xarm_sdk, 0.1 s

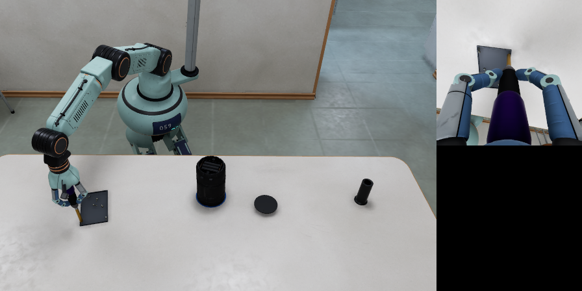R 389 -519 127, 0 1 -100, -69 -73 -1, 22, tips 0 -20 145, 16 10 146, -15 9 145. Base. Camera 1341 -573 1109, -62 41 -66, 54 84 1
arm.set_servo_cartesian([388.6, -519.3, 126.9, -179.6, 0.7, -43.5])
arm.set_gripper_position(129)
arm.move_thumb(0.0, -20.1, 145.5)
arm.move_index(15.7, 9.9, 145.5)
arm.move_middle(-15.1, 9.4, 145.3)
base.move(0.0, 0.0, 0.0)

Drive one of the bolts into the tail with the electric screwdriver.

arm.set_servo_cartesian([385.7, -516.6, 132.9, -179.9, 0.1, -43.6])
arm.set_gripper_position(135)
arm.move_thumb(2.0, 9.2, 127.4)
arm.move_index(-22.2, -14.1, 109.6)
arm.move_middle(20.1, -8.4, 116.3)
